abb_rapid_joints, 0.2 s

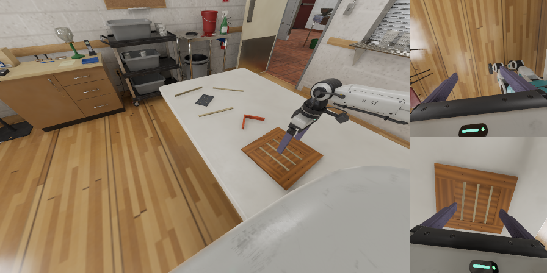R joints 89 98 -101 99 -92 79 -5, 322 -566 104, 0 0 -100, -11 99 0, 128. L joints 5 122 19 111 128 -98 28, 325 379 390, 1 -1 -100, 0 -100 1, 128. Torso joints 361. Base. Head -28 46. Camera 141 -38 571, 61 -33 -72, -47 -88 0
T_ROB_R: MoveAbsJ [89.3,97.9,-100.7,98.7,-91.8,78.7,-5.4], vmax, fine, tool0;
T_ROB_R: g_MoveTo 128.0;
T_ROB_L: MoveAbsJ [4.7,121.7,18.5,110.8,128.3,-97.8,27.7], vmax, fine, tool0;
T_ROB_L: g_MoveTo 128.0;
Set_torso [361.1];
Set_base [0.0,0.0,0.0];
Set_head [-28.0,46.0];

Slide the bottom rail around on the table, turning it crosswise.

T_ROB_R: MoveAbsJ [88.2,96.9,-101.8,97.3,-91.7,76.4,-5.8], vmax, fine, tool0;
T_ROB_L: MoveAbsJ [4.6,121.7,18.6,110.8,128.3,-97.8,27.7], vmax, fine, tool0;
